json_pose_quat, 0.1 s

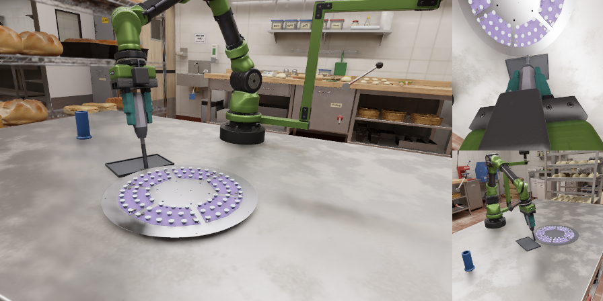R 427 -116 129, 8 19 -98, 91 -41 0, 30. Camera 933 319 263, -88 -36 -30, -39 92 5
{"arm": {"position": [0.427, -0.116, 0.129], "rotation": [0.056, -0.835, -0.541, -0.085], "gripper": 0.030}}

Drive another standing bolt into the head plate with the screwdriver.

{"arm": {"position": [0.428, -0.118, 0.128], "rotation": [0.054, -0.835, -0.541, -0.087], "gripper": 0.001}}
